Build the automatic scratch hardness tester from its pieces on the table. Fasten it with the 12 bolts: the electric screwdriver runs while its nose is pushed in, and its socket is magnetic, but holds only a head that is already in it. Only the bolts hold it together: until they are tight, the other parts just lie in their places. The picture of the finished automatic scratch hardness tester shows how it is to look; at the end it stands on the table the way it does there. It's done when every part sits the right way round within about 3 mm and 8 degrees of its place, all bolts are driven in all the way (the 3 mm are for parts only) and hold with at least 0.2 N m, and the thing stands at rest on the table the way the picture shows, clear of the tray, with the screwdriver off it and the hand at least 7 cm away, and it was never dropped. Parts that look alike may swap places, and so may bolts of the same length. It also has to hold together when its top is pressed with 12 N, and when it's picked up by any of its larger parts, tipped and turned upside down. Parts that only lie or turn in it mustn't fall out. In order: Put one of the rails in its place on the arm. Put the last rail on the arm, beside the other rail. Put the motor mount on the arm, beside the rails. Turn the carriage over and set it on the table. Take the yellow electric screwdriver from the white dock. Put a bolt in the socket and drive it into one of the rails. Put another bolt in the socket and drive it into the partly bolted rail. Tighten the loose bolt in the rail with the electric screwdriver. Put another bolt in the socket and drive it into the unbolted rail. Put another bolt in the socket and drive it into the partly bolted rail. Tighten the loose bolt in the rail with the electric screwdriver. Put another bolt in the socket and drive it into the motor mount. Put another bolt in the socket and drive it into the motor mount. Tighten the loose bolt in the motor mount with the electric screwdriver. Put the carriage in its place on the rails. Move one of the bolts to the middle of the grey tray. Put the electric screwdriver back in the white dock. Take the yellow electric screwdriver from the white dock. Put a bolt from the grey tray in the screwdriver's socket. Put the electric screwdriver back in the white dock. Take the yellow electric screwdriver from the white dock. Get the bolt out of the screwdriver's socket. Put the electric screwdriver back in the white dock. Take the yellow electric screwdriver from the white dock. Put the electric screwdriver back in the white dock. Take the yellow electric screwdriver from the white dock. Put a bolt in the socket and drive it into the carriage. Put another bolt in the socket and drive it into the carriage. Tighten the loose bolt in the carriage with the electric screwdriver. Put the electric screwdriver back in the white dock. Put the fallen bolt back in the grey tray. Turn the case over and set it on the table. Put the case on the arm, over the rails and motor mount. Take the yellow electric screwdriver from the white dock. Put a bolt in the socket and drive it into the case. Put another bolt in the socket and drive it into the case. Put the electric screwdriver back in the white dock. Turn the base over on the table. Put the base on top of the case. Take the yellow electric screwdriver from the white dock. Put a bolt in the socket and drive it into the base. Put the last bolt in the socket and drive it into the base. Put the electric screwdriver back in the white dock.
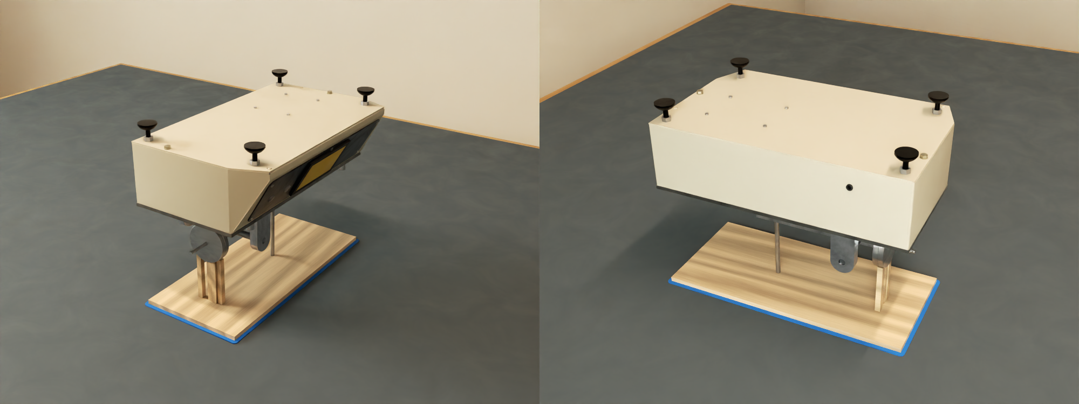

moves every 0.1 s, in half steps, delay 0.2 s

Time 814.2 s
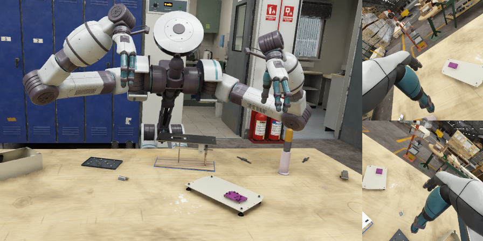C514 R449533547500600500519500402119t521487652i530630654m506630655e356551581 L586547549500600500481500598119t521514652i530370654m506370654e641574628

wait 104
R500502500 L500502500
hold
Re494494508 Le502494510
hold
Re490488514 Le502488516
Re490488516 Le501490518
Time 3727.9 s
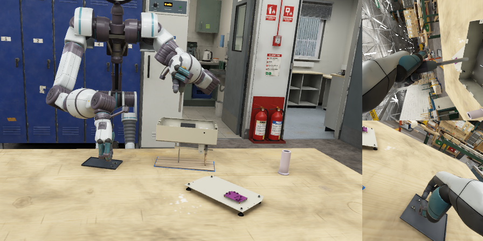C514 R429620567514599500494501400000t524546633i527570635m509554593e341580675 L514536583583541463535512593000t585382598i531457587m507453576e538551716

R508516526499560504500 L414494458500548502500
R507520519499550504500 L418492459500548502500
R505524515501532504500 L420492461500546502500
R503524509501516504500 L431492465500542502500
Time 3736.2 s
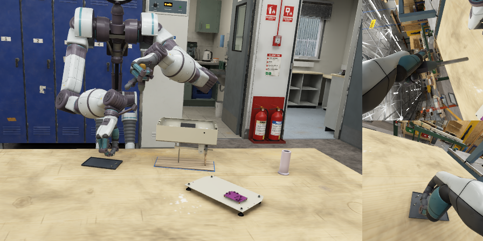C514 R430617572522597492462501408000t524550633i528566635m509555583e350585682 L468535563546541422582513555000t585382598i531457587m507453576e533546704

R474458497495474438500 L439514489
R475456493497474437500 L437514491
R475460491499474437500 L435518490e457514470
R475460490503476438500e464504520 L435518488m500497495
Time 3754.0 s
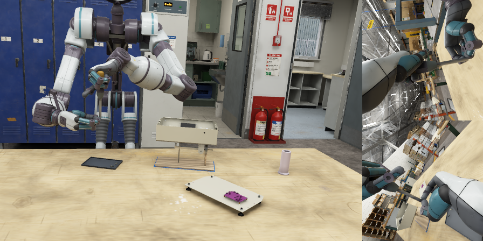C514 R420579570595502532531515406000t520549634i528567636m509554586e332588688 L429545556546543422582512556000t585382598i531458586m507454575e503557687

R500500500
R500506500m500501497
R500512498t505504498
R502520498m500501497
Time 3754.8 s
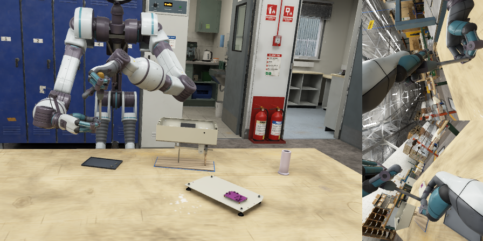C514 R420582570595502532531514406000t525550633i528566635m509555583e334588688 L429546556547542422582512556000t585382598i531458586m507454575e503558687

R500516500m500500503e489498496
hold
hold
R500500502
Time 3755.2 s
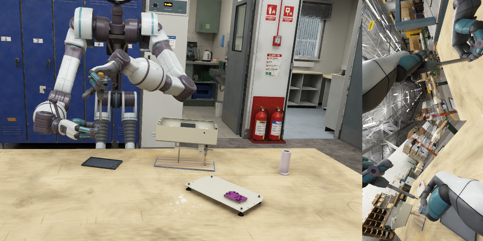C514 R420588570595502532531514406000t525550633i528565635m509555584e333588688 L429546556547541422582512556000t585382598i531458586m507454575e503558687

hold
Rm500499501
hold
Rm500500501
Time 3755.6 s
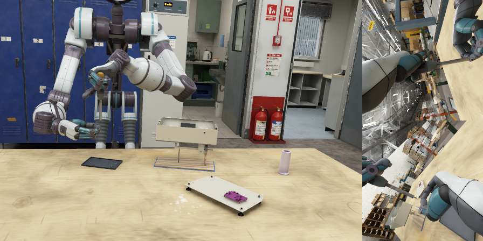C514 R420588570595502532531515406000t525550633i528565635m509555586e333588688 L429546556547541422582512556000t585382598i531458586m507454575e503558687

hold
hold
hold
hold
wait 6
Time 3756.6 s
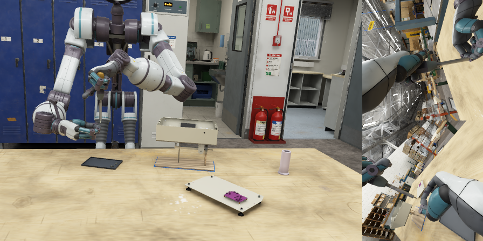C514 R420588570595502532531514406000t525550633i528565635m509555587e333588688 L429546556547541422582512556000t585382598i531458586m507454575e503558687

hold
hold
hold
hold
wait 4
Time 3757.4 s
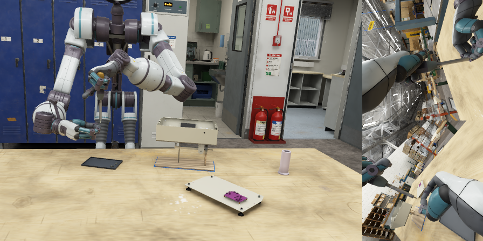C514 R420588570595502532531514406000t525550633i528565635m509555587e333588688 L429546556547541422582512556000t585382598i531458586m507454575e503558687

hold
hold
hold
hold
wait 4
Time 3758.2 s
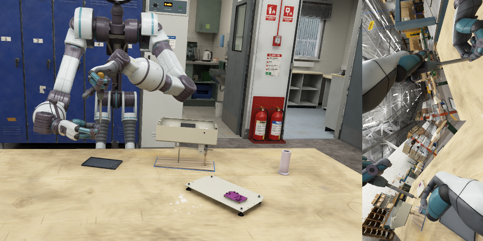C514 R420588570595502532531514406000t525550633i528565635m509555587e333588688 L429546556547541422582512556000t585382598i531458586m507454575e503558687

hold
hold
hold
hold
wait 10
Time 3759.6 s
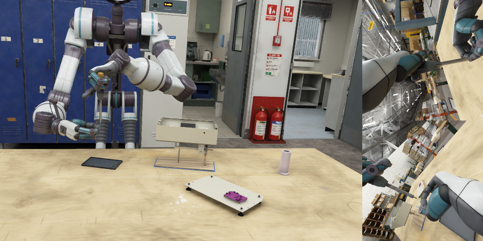C514 R420588570595502532531514406000t525550633i528565635m509555587e333588688 L429546556547541422582512556000t585382598i531458586m507454575e503558687

hold
hold
hold
hold
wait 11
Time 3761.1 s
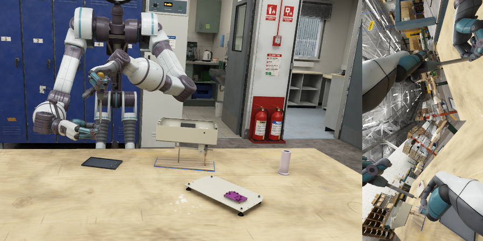C514 R420588570595502532531514406000t525550633i528565635m509555587e333588688 L429546556547541422582512556000t585382598i531458586m507454575e503558687

hold
hold
hold
hold
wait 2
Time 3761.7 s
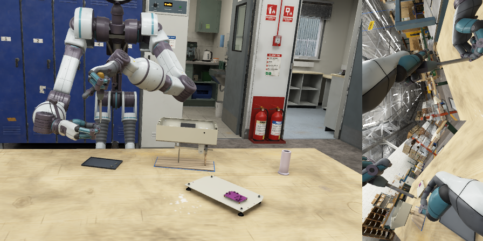C514 R420588570595502532531514406000t525550633i528565635m509555587e333588688 L429546556547541422582512556000t585382598i531458586m507454575e503558687

hold
hold
hold
hold
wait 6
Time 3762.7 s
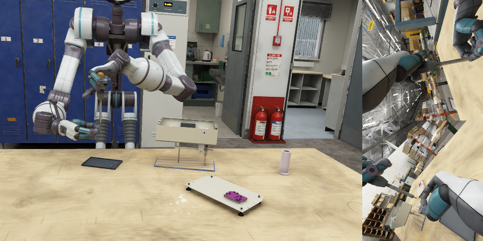C514 R420588570595502532531514406000t525550633i528565635m509555587e333588688 L429546556547541422582512556000t585382598i531458586m507454575e503558687

hold
hold
hold
hold
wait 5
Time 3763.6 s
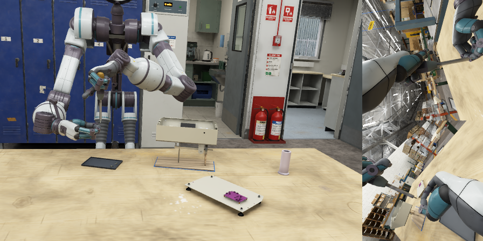C514 R420588570595502532531515406000t525550633i528565635m509555587e333588688 L429546556547541422582512556000t585382598i531458586m507454575e503558687

hold
hold
hold
hold
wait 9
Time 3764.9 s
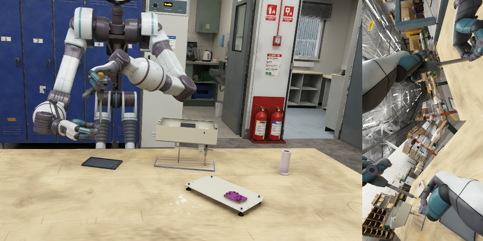C514 R420588570595502532531514406000t525550633i528565635m509555587e333588688 L429546556547541422582512556000t585382598i531458586m507454575e503558687

hold
hold
hold
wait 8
R498498502498498502500t499501500 L504498503
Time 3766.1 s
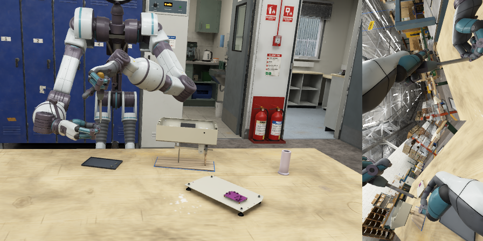C514 R420588570595502532531514406000t525550633i528565635m509555587e333588688 L429546556547541422582512556000t585382598i531458586m507454575e503558687

R487492506497496508500t500499500i500501500m500500502 L515498509502496500500
R473484514493494517500t500497500i500504500m500499504 L532496516502490500500
R451474526488490530500t500496500i499505500m500499505 L554492528502484500500
R431464536482486542500 L574492540500478500500
R418456540479482547500t500498500m500501503 L587490546500474500500
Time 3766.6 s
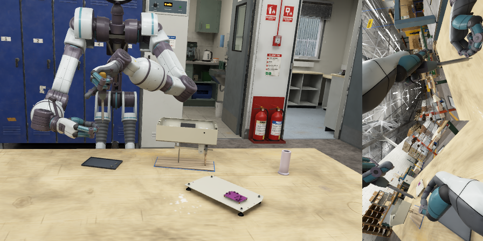C514 R417587572594509534533514407000t524549633i528566635m509554589e328587688 L433545557549541423580512558000t585382598i531458586m507454575e504558688

R415454544477480551500t500499500 L591492551502474500500
R415454546475480550500 L595490549502472500500e540504538
R415454546473480550500 L597490548500472500500
R414456548471478550500 L595488547500472500500
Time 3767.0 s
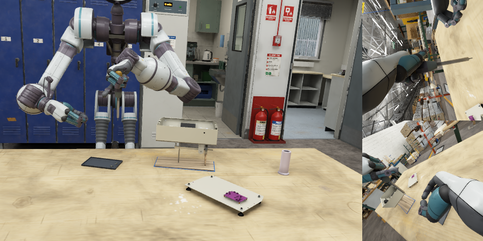C514 R401580580581543540539512409000t524546633i527570635m509554593e306580686 L450544567561541432570512570000t585382598i531458586m507454575e511561696

R414454550469478547500 L593488547502472500500
R416454552469480547500 L594486545502472500500
R416456550467480547500 L596484544500470500500e534494528
R416456550466478545500 L596488544500470500500
